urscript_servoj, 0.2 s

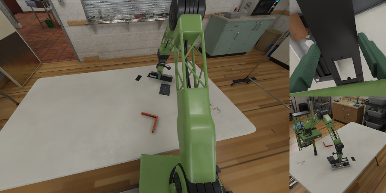R joints -5 48 95 0 38 114, 915 72 60, 0 1 -100, -94 33 0, 70. Torso joints 587. Base. Head 2 48. Camera 19 197 747, 67 2 -74, 3 -100 0
servoj([-0.0841, 0.8317, 1.6525, -0.0004, 0.6669, 1.9811])
rq_move(84)
set_torso([0.587])
set_base([0.000, 0.000, 0.0000])
set_head([0.0336, 0.8361])

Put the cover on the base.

servoj([-0.0834, 0.8349, 1.6440, -0.0013, 0.6723, 1.9812])
rq_move(104)
set_base([0.000, 0.000, 0.0001])
